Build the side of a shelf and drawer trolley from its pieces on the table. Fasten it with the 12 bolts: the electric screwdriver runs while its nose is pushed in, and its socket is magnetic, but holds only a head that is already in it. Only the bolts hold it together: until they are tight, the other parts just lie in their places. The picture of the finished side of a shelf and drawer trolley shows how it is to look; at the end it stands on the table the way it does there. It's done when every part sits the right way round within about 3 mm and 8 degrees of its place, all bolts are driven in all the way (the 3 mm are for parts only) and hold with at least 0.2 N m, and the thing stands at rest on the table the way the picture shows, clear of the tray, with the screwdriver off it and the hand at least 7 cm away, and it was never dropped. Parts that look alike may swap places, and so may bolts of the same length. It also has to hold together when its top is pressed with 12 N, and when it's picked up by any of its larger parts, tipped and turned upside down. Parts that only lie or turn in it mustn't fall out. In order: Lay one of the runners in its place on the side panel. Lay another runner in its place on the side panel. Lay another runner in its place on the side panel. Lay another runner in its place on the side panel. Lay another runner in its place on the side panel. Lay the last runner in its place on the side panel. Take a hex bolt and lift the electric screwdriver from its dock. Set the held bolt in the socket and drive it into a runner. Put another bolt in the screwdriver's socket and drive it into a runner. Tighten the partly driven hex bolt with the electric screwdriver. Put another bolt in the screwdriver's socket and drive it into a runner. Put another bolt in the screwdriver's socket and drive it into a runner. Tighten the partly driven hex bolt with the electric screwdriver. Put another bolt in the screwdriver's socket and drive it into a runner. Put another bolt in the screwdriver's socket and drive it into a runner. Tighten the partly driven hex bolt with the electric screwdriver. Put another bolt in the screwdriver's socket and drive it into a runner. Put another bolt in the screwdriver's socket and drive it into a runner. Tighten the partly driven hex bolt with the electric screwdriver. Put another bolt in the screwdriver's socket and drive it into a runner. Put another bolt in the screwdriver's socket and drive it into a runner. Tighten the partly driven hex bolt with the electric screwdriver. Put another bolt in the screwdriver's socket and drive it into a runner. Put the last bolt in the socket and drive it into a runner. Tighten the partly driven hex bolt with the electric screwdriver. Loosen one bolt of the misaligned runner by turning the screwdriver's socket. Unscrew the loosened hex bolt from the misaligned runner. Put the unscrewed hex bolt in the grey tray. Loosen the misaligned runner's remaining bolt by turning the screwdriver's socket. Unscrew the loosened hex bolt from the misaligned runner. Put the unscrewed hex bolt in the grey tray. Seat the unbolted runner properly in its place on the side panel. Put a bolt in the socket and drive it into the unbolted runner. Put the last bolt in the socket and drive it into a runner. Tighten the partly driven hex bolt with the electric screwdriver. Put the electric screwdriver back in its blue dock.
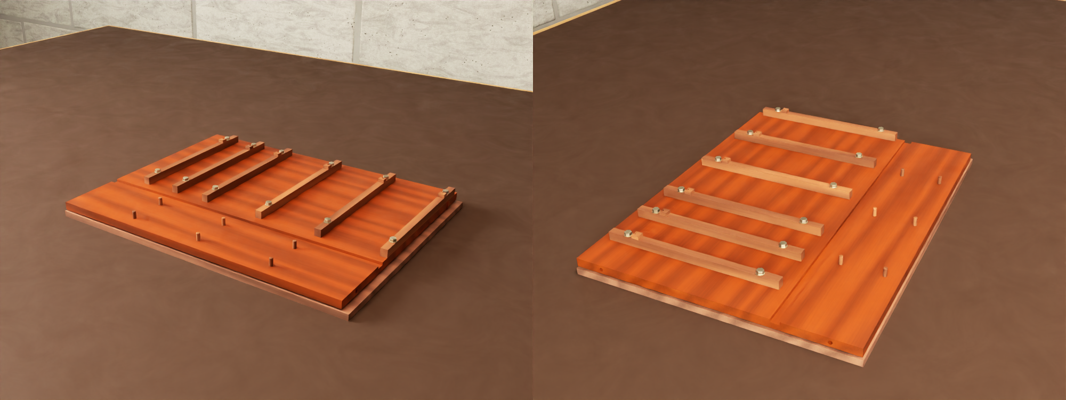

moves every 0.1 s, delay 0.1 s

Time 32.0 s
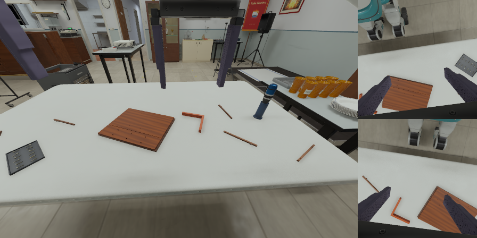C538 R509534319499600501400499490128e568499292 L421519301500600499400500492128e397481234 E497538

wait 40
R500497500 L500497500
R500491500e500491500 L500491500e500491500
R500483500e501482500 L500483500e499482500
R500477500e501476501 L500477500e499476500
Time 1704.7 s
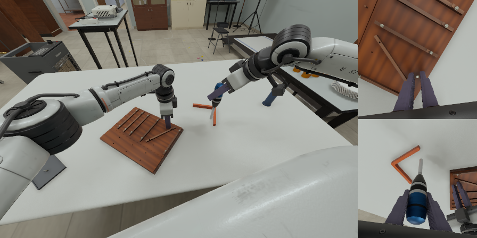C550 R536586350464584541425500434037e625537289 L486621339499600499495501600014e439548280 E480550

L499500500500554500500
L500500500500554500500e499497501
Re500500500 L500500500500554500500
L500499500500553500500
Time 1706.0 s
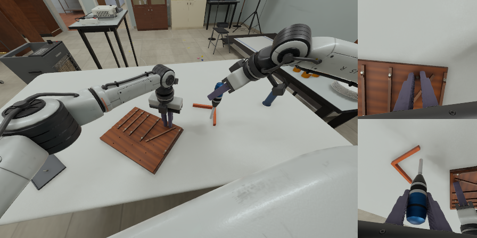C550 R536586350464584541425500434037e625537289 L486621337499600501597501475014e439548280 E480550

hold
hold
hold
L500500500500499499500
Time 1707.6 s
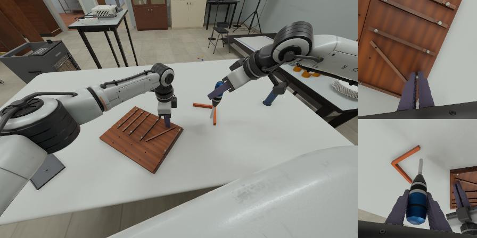C550 R536585350464584541425500434037e625537289 L486620339499600499487500599006e438547280 E480550

L501499499500446500500
L500499500500446500500
L500500500500446499500e500500500
L501500500500446499500
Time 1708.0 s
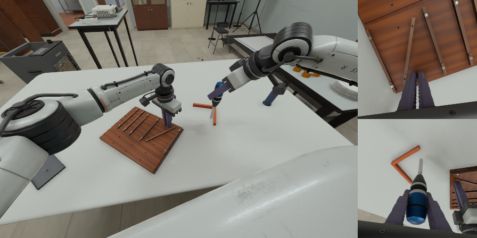C550 R536585350464584541425500434037e625537289 L485621340499600499418500557006e438548280 E480550

L501500500500446500500
L501500500500446500500e499500501
Re500502500 L500500500500446499500
L500500500500446499500
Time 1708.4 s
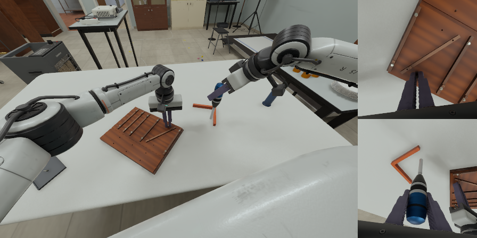C550 R536585350464584541425500434037e625537289 L484620340500600499403500477006e438548281 E480550

L500500500500446500500
L500500500500447500500
L500500500500447500500
L500500500500446500500
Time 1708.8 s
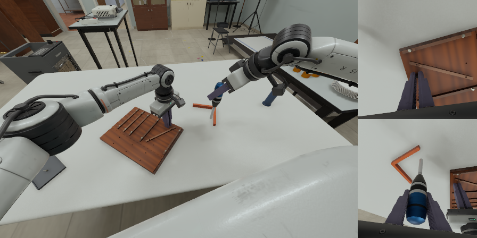C550 R536586350464584541425500434037e625537289 L484621338501600500451500413006e438549280 E480550

L500500500500446500500
L500500500501448500514e499500500
L500500500501465500508
L500500500500486500500
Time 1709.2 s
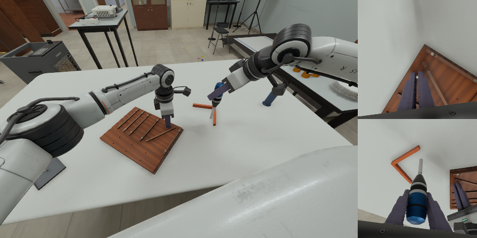C550 R536586350464584541425500434037e625537289 L484621337500600501530501405006e438550280 E480550

hold
hold
hold
hold
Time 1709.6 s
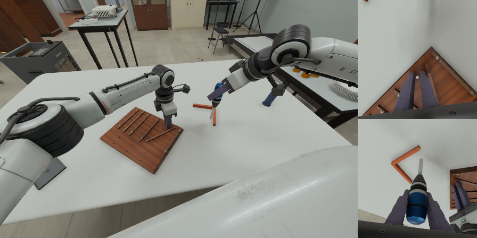C550 R536586350464584541425500434037e625537289 L484622337500600501542500409014e438550280 E480550

hold
hold
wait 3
L500500500500514500500
L500500500500537500500
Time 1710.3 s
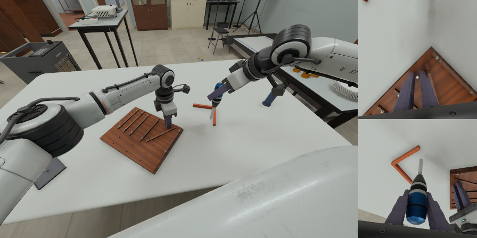C550 R536586350464584541425500434037e625537289 L484622337500600501538501408014e438550280 E480550

L500500499500550500500
L500500499500553500500e499497501
L500500500500554500500
L500500500500554500500
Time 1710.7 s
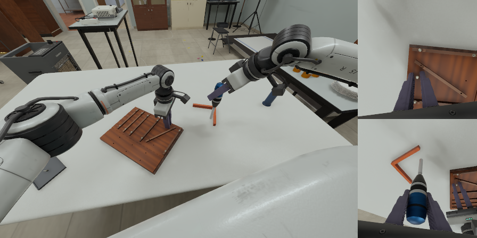C550 R536586350464584541425500434037e625537289 L484621338501600500465501406014e438550280 E480550

L501500500499554500500
L500500500499554500500e502497501
Re500500500 L500500499500554500500
L499499500500554500500
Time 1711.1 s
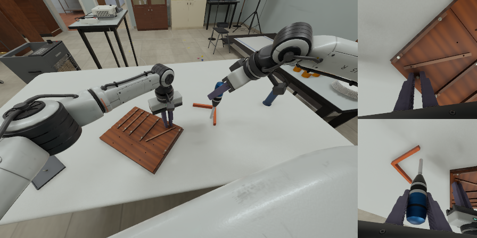C550 R536585350464584541425500434037e625536289 L484621339501600499407500463014e438548280 E480550

L500499500500554500500
L501501499500554500500
L500500500500553500500
L500499500500553500500
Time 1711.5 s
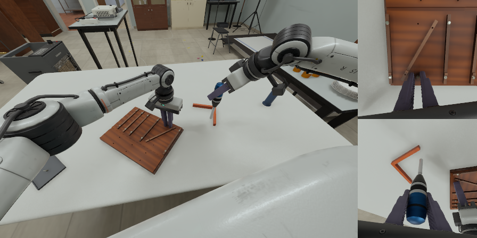C550 R536586350464584541425500434037e625537289 L485621340500600499410501543014e438549280 E480550

L500499500500554500500e500497501
Re500500500 L499500500500554500500
L499500500500554500500
L499500500500554500500
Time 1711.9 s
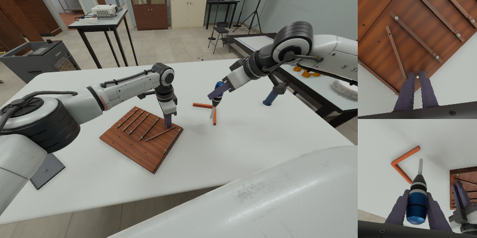C550 R536585350464583541425500434037e625537289 L486621339499600499471501596014e439547280 E480550

L500501500500554500500
L500500500500554500500
L500500500500554500500
L500500500500554500500e498497500
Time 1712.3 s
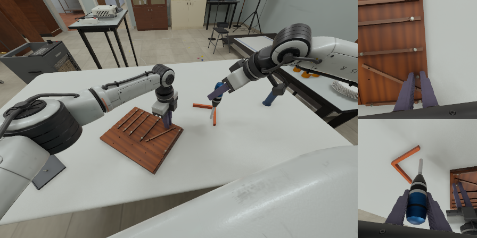C550 R536586350464584541425500434037e625537289 L487621338498600500551501586014e439548280 E480550

Re500500500 L500500500500553500500
L500499501500553500500
L501499500500554499500
L500501499500554499500
